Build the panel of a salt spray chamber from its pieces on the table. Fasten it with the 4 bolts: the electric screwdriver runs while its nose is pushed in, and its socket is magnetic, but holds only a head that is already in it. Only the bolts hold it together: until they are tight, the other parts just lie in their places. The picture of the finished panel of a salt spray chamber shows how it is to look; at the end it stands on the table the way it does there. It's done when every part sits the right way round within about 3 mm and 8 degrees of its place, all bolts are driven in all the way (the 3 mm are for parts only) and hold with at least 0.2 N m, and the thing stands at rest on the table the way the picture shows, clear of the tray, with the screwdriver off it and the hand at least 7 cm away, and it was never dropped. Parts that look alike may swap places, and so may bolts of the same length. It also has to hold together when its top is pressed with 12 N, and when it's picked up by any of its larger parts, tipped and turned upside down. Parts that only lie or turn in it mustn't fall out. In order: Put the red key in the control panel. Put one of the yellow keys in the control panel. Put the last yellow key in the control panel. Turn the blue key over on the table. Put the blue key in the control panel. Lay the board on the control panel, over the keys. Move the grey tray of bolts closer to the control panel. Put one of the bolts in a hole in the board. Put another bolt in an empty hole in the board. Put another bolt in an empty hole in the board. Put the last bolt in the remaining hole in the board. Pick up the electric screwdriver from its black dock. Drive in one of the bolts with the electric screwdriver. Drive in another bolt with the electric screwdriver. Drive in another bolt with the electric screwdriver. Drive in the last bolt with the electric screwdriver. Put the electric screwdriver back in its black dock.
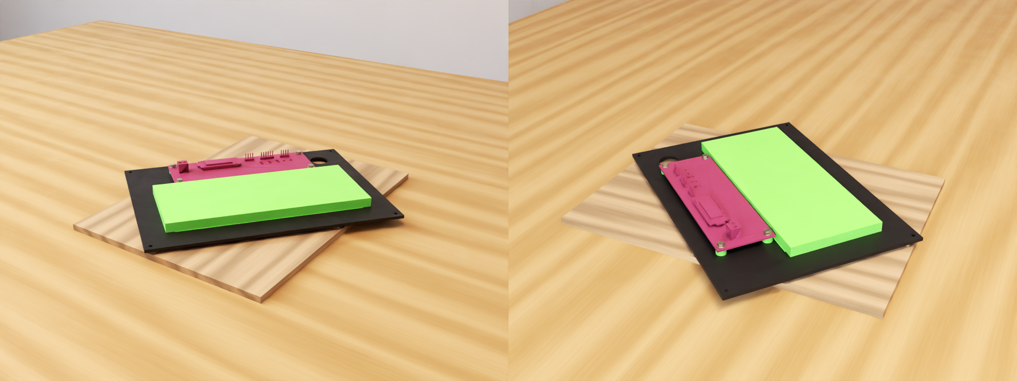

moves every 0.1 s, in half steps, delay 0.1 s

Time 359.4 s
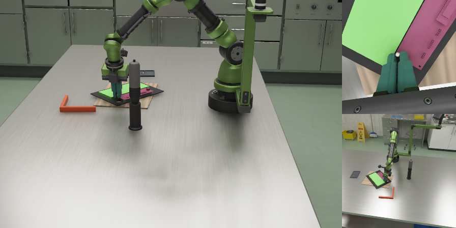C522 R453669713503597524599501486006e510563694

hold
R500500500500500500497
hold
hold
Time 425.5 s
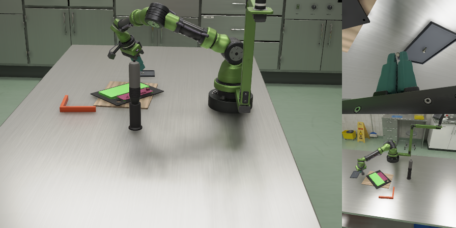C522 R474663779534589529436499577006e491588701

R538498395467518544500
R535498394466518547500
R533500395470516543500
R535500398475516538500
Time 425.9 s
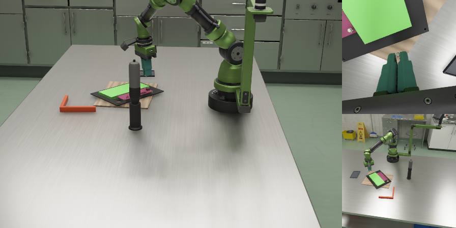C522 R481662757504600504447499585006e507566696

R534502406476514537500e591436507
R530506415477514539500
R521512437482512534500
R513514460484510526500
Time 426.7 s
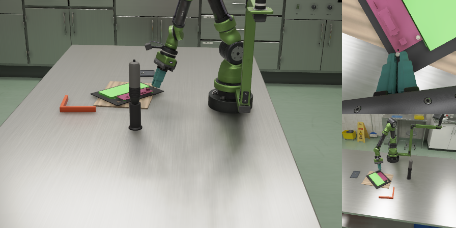C522 R489666733464592485461500592006e531549702

hold
hold
hold
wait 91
R496504497
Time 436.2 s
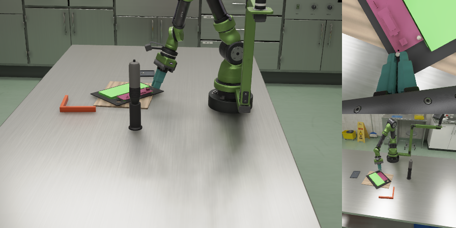C522 R489667733464592485461500592006e529550703

R494506497
R493508499
R496506500
hold
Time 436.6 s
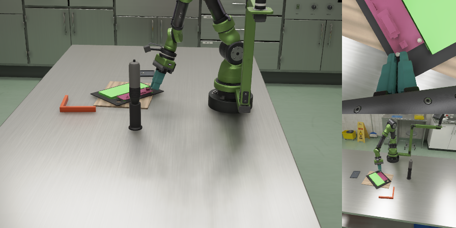C522 R487668733464592485461500592006e528551702

hold
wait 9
R500500500499500503500
R499502498497500504500
hold
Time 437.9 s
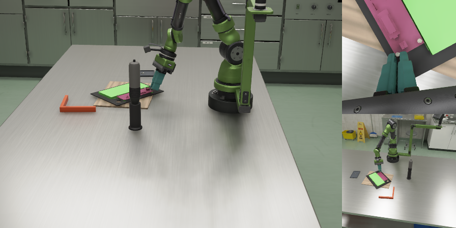C522 R487669732464592485461500592006e527551703

R500502500
hold
R500502500
R500504500
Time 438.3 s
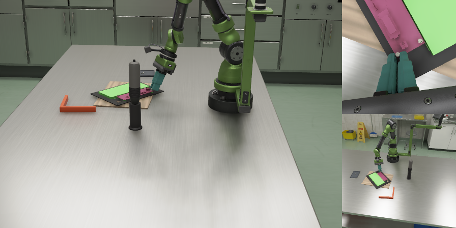C522 R487669732463591484461501592006e526551703

R500504500
hold
hold
hold
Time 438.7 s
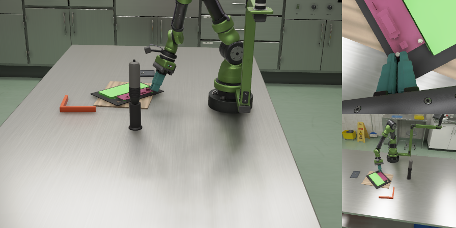C522 R487670732463591484461501592006e526552703

hold
Re510494520
hold
hold
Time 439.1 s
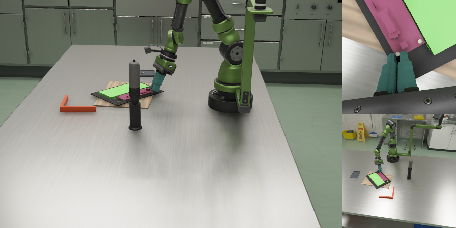C522 R487670732463591483461501592006e527551705

R500500500
hold
hold
R500500500500500500505
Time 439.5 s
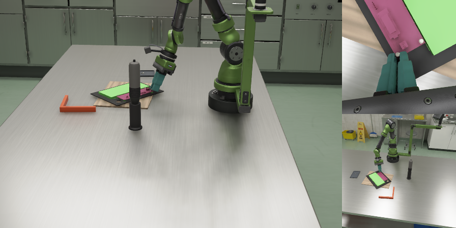C522 R487670732463591484461501592006e527551705

hold
hold
hold
hold
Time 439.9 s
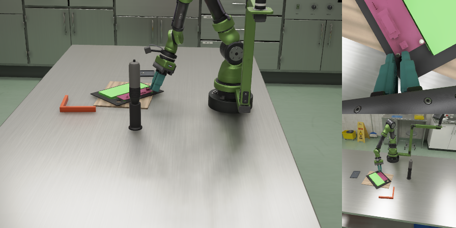C522 R487670732463591484461501592011e527551705

hold
hold
hold
hold
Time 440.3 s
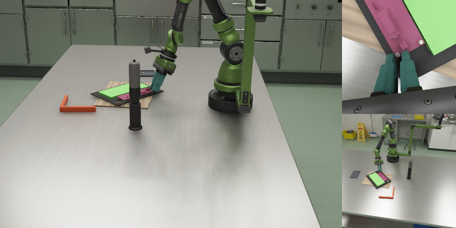C522 R487670732463591484461501592011e527551705

hold
hold
hold
hold
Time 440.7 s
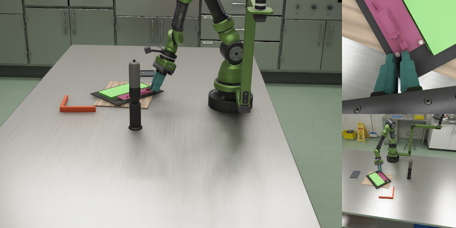C522 R487670732463591484461501592011e527551705

hold
hold
hold
hold
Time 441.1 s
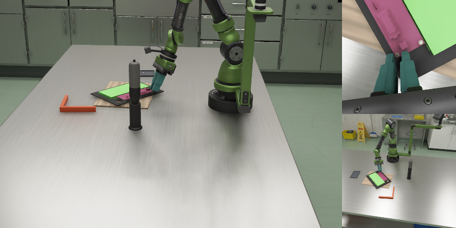C522 R487670732463591484461501592011e527551705

hold
hold
hold
hold
